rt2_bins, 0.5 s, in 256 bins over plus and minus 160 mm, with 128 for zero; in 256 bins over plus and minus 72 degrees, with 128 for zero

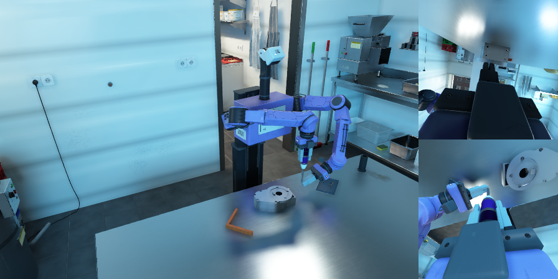R 464 -61 233, 0 1 -100, -25 -97 -1, 35. L 466 -45 78, -22 -85 -48, 97 -25 0, 2. Base. Camera 1367 -1051 964, -81 41 -43, 47 88 -5

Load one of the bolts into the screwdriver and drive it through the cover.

0 128 128 128 128 128 129 187 128 128 128 128 128 128 255 128 128 128
